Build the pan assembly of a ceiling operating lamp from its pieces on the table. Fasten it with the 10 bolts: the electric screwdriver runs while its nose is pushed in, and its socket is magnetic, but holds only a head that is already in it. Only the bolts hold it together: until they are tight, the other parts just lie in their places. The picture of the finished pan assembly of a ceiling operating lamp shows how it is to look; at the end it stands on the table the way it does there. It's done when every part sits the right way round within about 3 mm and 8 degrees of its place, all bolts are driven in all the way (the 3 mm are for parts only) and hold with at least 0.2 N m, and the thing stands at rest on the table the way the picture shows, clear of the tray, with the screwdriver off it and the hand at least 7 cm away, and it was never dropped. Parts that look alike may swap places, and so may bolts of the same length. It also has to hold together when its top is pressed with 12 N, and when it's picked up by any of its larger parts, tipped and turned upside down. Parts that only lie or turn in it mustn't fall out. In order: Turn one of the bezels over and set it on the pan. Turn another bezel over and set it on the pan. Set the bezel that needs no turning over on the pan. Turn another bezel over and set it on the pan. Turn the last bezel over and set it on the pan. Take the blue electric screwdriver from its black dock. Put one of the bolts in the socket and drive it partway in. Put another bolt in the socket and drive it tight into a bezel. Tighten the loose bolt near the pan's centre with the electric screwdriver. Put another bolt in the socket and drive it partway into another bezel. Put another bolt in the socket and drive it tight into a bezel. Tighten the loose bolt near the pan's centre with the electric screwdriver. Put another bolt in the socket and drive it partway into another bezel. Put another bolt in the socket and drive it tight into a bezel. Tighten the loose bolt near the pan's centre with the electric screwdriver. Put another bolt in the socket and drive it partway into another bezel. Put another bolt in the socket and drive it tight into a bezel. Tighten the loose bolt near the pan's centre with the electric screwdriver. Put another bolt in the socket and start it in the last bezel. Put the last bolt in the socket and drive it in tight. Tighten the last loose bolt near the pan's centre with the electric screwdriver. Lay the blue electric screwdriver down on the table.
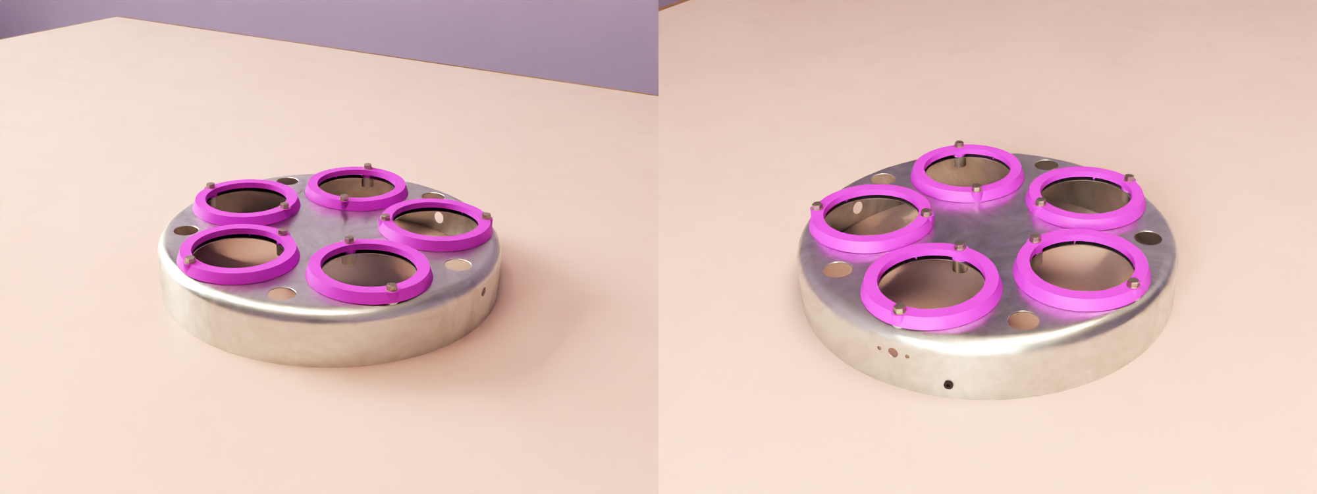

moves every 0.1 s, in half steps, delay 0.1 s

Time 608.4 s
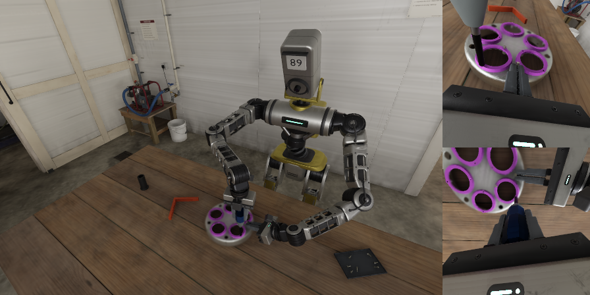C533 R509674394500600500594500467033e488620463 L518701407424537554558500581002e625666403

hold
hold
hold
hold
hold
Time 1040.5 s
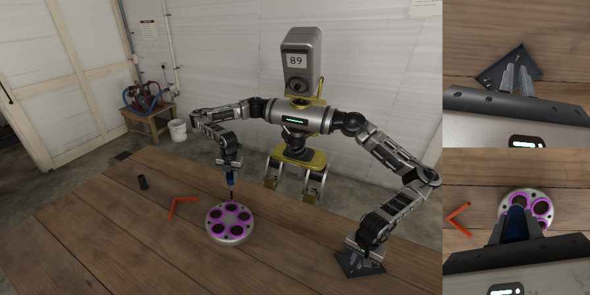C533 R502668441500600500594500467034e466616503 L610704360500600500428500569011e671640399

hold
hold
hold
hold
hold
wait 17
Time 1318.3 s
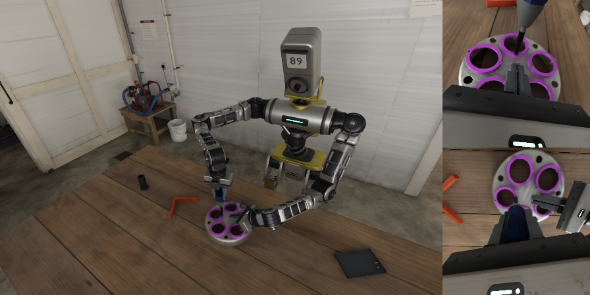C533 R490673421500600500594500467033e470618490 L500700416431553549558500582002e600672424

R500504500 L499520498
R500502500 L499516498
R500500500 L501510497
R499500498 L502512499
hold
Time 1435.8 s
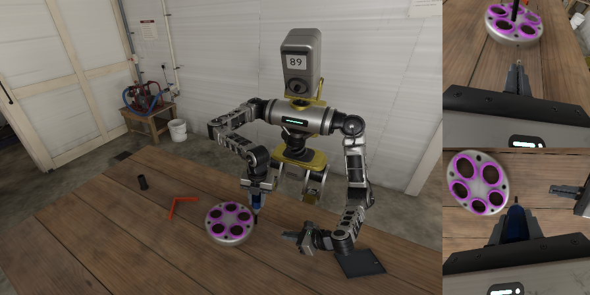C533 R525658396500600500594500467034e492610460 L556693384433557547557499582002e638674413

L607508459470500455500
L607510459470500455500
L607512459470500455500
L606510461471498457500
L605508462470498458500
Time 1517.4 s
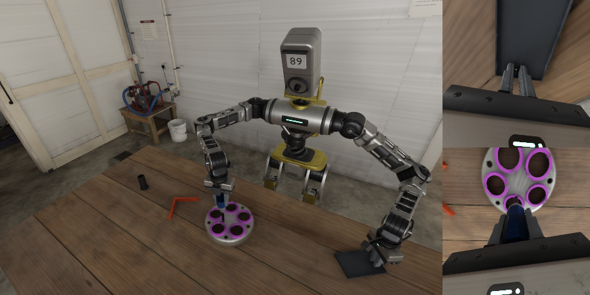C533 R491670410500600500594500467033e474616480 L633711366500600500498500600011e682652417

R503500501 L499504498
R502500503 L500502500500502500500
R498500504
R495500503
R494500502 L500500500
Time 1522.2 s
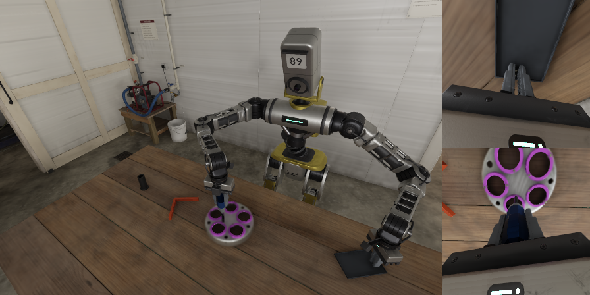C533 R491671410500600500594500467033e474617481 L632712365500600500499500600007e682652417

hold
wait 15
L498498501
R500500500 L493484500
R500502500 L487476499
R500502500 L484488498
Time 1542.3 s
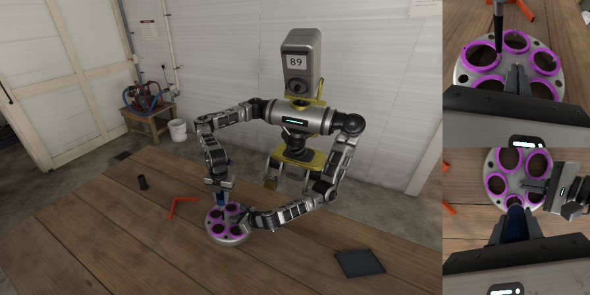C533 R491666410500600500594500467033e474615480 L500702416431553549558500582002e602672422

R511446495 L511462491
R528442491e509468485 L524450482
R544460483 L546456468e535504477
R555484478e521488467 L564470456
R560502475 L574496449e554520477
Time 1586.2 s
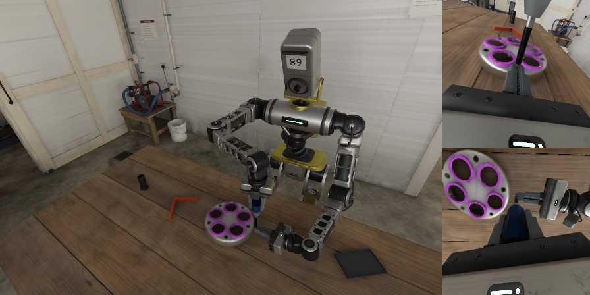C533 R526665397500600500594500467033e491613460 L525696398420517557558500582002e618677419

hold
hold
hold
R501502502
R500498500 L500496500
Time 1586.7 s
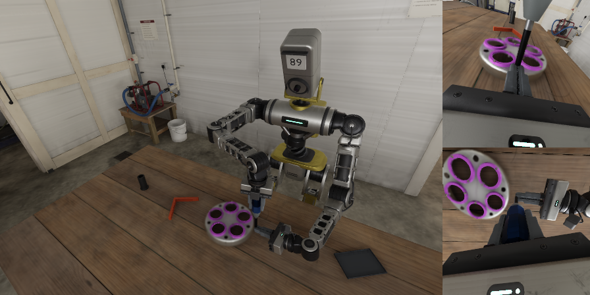C533 R526665397500600500595500467033e491613460 L525696398420517557558500582002e617676419

R500498500
R500498500
hold
hold
R500500500
hold
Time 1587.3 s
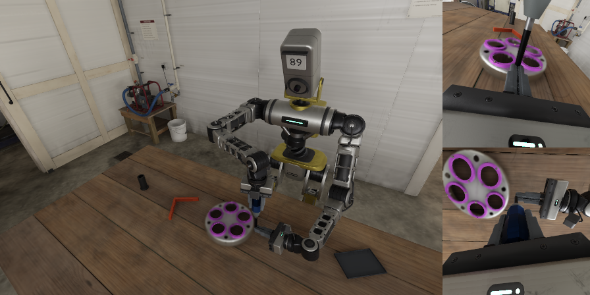C533 R525664397500600500594500467033e491613460 L525696398419516557558500582001e617676419

hold
hold
hold
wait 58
L500500500500500500515
L500500500500500500510
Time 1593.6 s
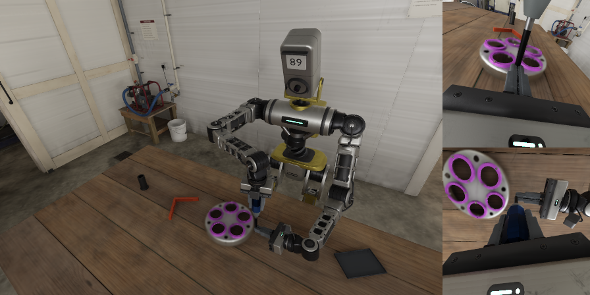C533 R525664397500600500594500467033e491613460 L525696398419516557558500582001e618676419

hold
hold
R498494501 L503498498
R487484502 L517488489
R469480501 L527478480
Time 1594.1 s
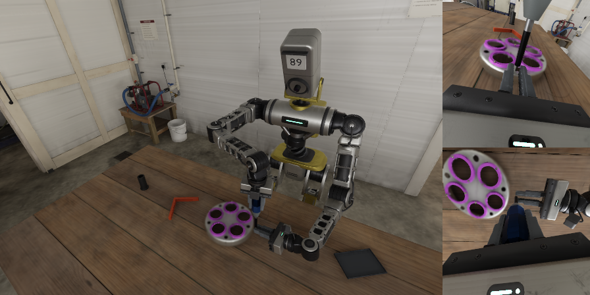C533 R525664397500600500594500467033e490613461 L526695397419516557558500582011e618676419

R440490499 L527476480
R416504500 L521482484
R405512500e473500528 L511490491
R403510499
R405510500
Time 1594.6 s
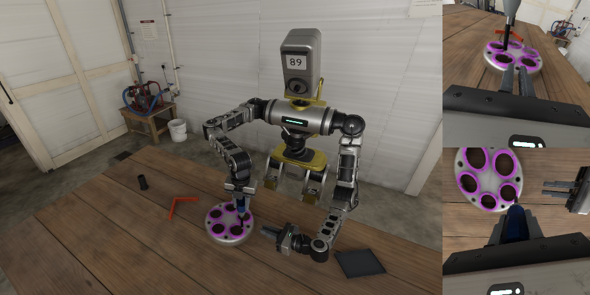C533 R506664397500600500594500467033e484613467 L531691393419516557558500582011e621675417

R407512504
R410508504
R420506502
R441506501
R461504499
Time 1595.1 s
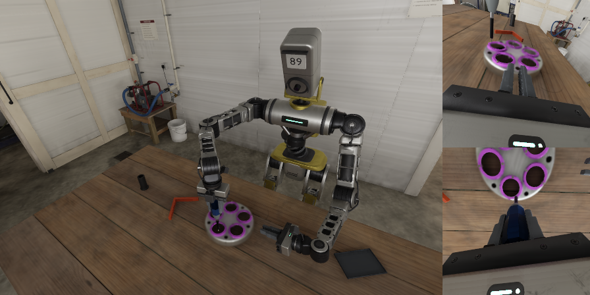C533 R482667398500600500594500467033e481614470 L531691393419516557558500582011e621675417

hold
hold
hold
R500498500
hold
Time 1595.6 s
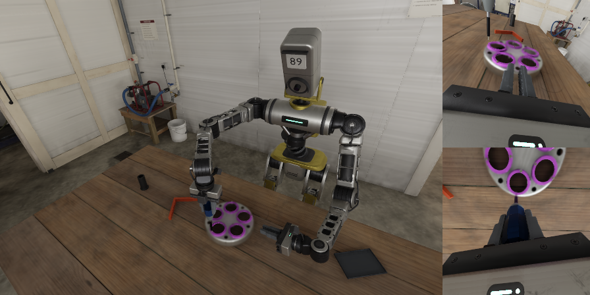C533 R479667398500600500594500467033e481614470 L531691393419516557558500582011e621675417

hold
hold
hold
R500496500
hold
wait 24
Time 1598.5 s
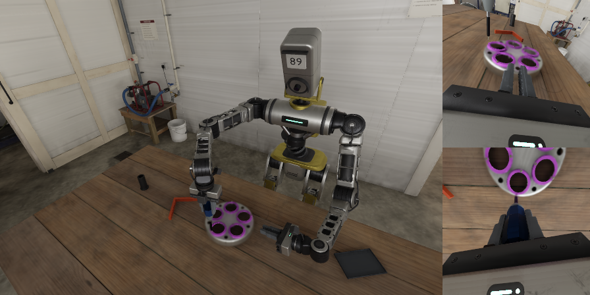C533 R479667398500600500594500467033e481614470 L531691393419516557558500582011e621675417

hold
hold
hold
hold
hold
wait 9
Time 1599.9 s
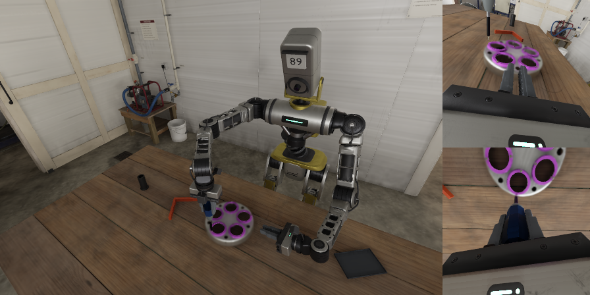C533 R479667398500600500594500467033e481614470 L531691393419516557558500582011e621675417

hold
hold
hold
hold
hold
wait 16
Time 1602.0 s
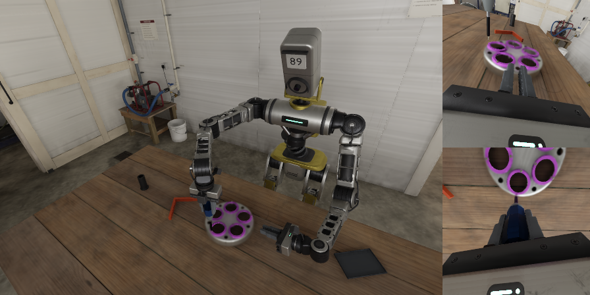C533 R479667398500600500594500467033e481614470 L531691393419516557558500582011e621675417

hold
hold
hold
hold
hold
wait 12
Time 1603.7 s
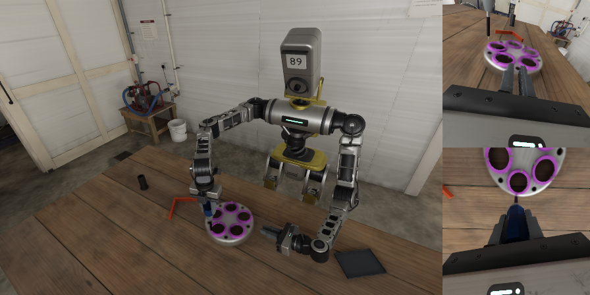C533 R479667398500600500594500467033e481614470 L531691393419516557558500582011e621675417

hold
hold
hold
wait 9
R501502502
R504506502
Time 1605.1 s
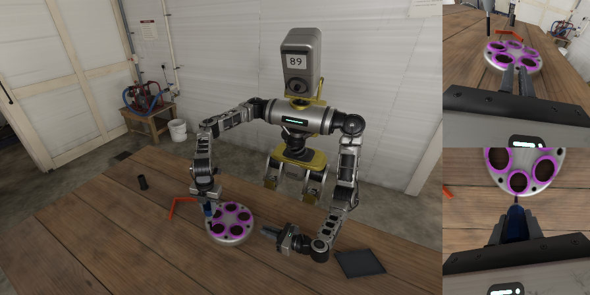C533 R479667398500600500594500467033e481615470 L531691393419516557558500582011e621675417

R505506504
R502504503
R501504502
R501506502
R501504502
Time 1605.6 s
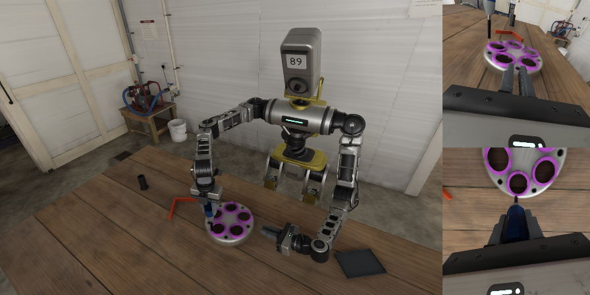C533 R480669398500600500594500467033e481616470 L531691393419516557558500582011e621675417

R500502500
hold
R502500499
hold
R502498503
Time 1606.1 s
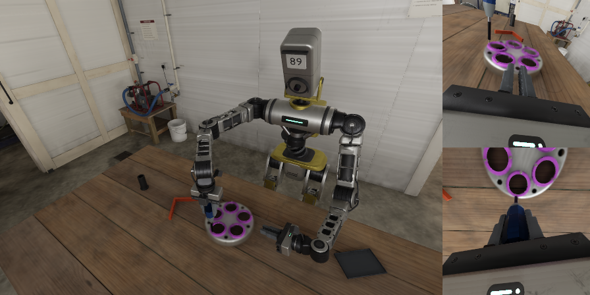C533 R480670398500600500594500467033e481616470 L531691393419516557558500582011e621675417

R501498504
R496498505
R496498501
R496496498
R499496496
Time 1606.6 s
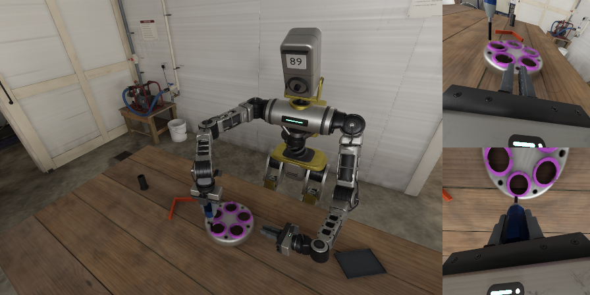C533 R479670399500600500594500467033e481616471 L531691393419516557558500582011e621675417

R501496494
R504498495
R506498498
R504500502
R502500506
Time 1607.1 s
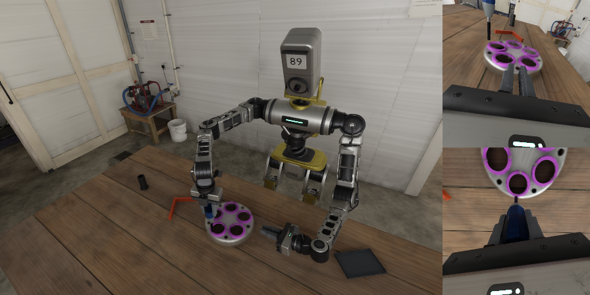C533 R480670398500600500594500467033e481616470 L531691393419516557558500582011e621675417

R499500503
R497498499
R497498499
Re498492501
hold
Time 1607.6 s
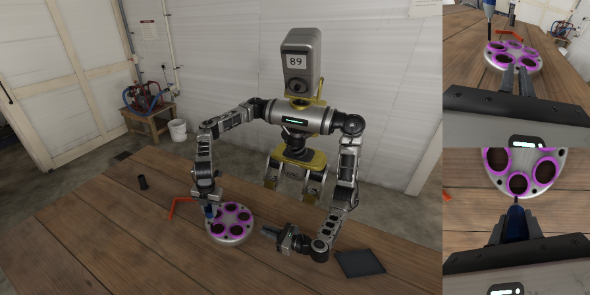C533 R480671398500600500594500467033e481616470 L531691393419516557558500582011e621676417

hold
hold
hold
hold
hold
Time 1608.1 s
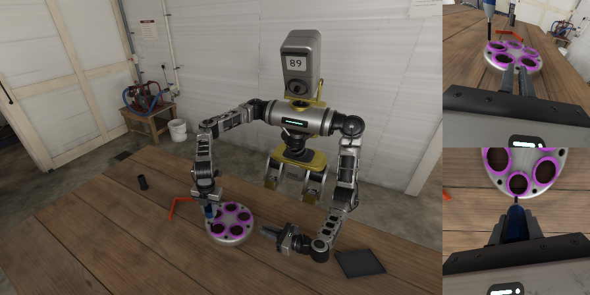C533 R480671398500600500594500467033e481616470 L531691393419516557558500582011e621677417

hold
hold
hold
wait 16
R499500503
R498502504
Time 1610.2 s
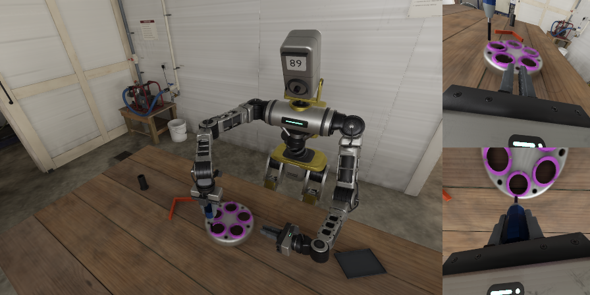C533 R480671398500600500594500467033e481616471 L531691393419516557558500582011e621677417

hold
R498502501
R500502500
R500502500
hold
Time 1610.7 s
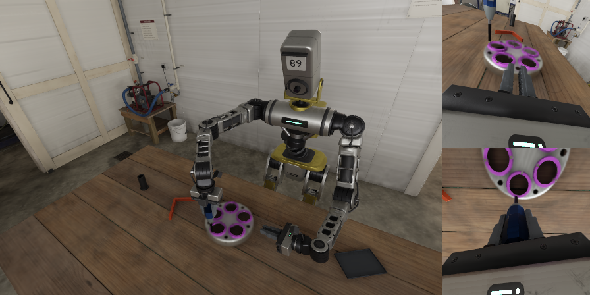C533 R479672399500600500594500467033e481616471 L531691393419516557558500582011e621677417

R500502500
hold
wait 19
L500500500500500500503
R502502499 L488500508498500497500
L473500520495500492494
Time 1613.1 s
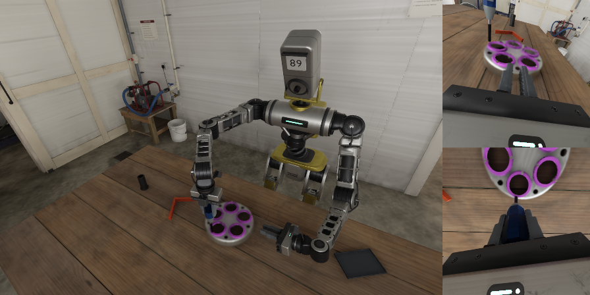C533 R479672399500600500594500467033e481616471 L530691394419517557558500582014e621677417

R503502498 L452500536487500484500
L437500546484500479500
R503500501 L427498553484500475500
L427500553482500473494
R501500502 L430502551482500476500
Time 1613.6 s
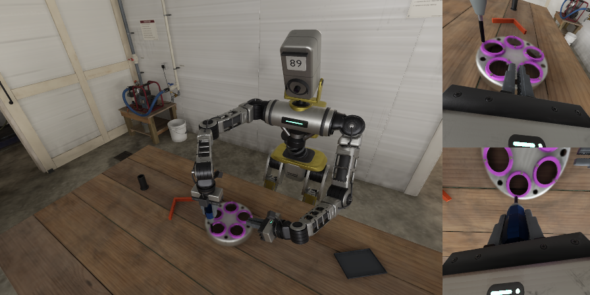C533 R480672399499600500594501467033e481616471 L514691406425540553558500582000e613676418

R499500503 L436508544484500479500
L448518537490500485500
R498500501 L461530528495500492500
R500502500 L474536519
R502504499 L480536513
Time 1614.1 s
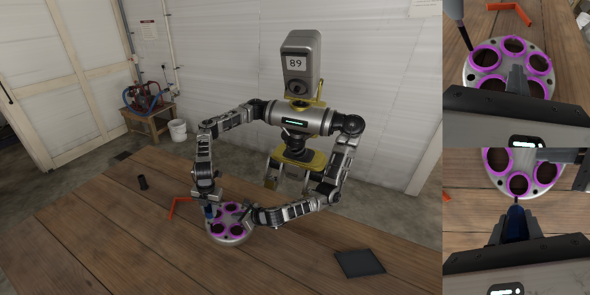C533 R479672399500600499594500467033e480616471 L501696415431553549558500581000e603673420

R503506498 L488530508
R502508499 L495522503
R502508499 L499518498
L499516498
L499512498
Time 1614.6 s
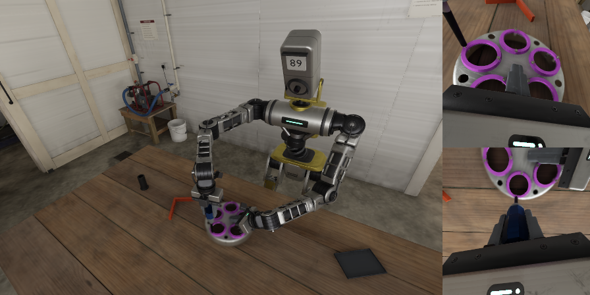C533 R480672399499600500594501467033e481616471 L499702416430552550558500581000e601673422

R500506500
hold
R498508501
hold
R499506498
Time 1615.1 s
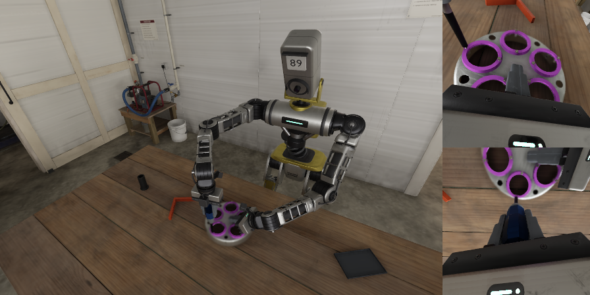C533 R480673399499600500594501467033e481617471 L499702416430551550558501581000e601673422

hold
hold
R500508500
hold
hold
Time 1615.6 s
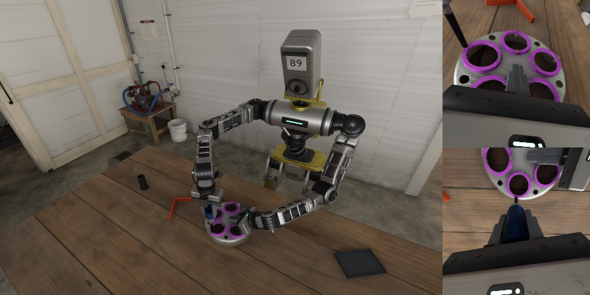C533 R480673399499600500594501467033e481617471 L499702416430551550558501581000e601673422

hold
hold
hold
hold
hold
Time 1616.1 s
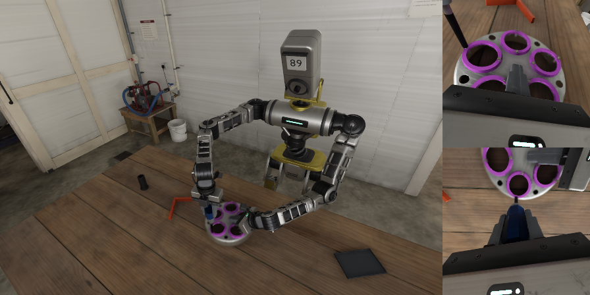C533 R480673399499600500594501467033e481617471 L499702416430551550558501581000e601673422

hold
hold
hold
hold
hold
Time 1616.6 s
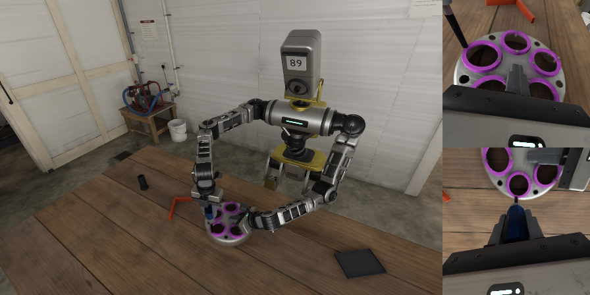C533 R480673399499600500594501467033e481617471 L499702416430551550558501581000e601673422

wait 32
R500508500
hold
hold
R500508500
hold
